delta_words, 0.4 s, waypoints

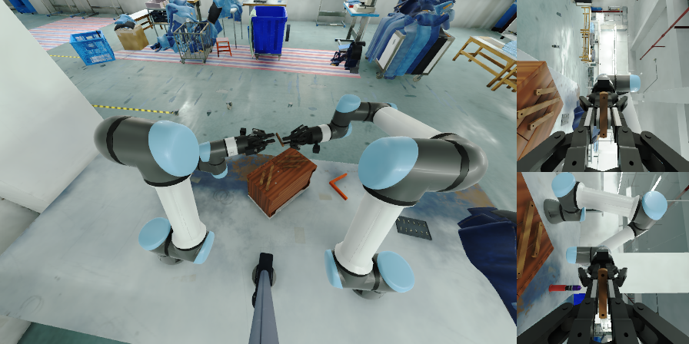R 121 510 552, -96 0 -28, 0 -100 1, 11. L 48 511 565, 96 0 28, 0 -100 1, 24. Camera 856, 0 80 60, 100 0 0

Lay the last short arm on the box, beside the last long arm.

R right 0 close 11 L right 17 away 6 tipaway 0
